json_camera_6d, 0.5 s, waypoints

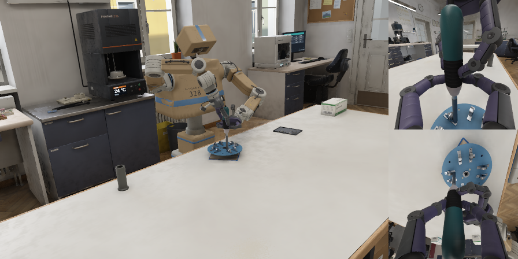R 155 -37 1550, 43 81 39, -33 -27 91, 24, tips 0 -19 145, 0 21 146. L 154 -8 1549, -43 30 -85, -90 -8 42, 24, tips 0 22 129, 0 -19 130. Base. Camera 643, -7 -95 -31
{"right": {"position": [0.155, -0.037, 1.550], "rotation": [-0.843, 0.516, -0.152, -0.327, -0.268, 0.906], "gripper": 0.024, "thumb": [0.000, -0.019, 0.145], "index": [0.000, 0.021, 0.146]}, "left": {"position": [0.154, -0.008, 1.549], "rotation": [-0.063, -0.951, -0.302, -0.903, -0.075, 0.423], "gripper": 0.024, "thumb": [0.000, 0.022, 0.129], "index": [0.000, -0.019, 0.130]}, "base": [0.000, 0.000, 0.000]}

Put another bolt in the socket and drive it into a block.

{"right": {"position": [0.155, -0.032, 1.551], "rotation": [-0.843, 0.515, -0.151, -0.326, -0.268, 0.907], "gripper": 0.009, "thumb": [0.000, 0.009, 0.131], "index": [0.000, -0.019, 0.123]}, "left": {"position": [0.155, -0.004, 1.551], "rotation": [-0.062, -0.951, -0.303, -0.904, -0.075, 0.422], "gripper": 0.009, "thumb": [0.000, 0.006, 0.121], "index": [0.000, 0.007, 0.114]}, "base": [0.000, 0.000, 0.000]}
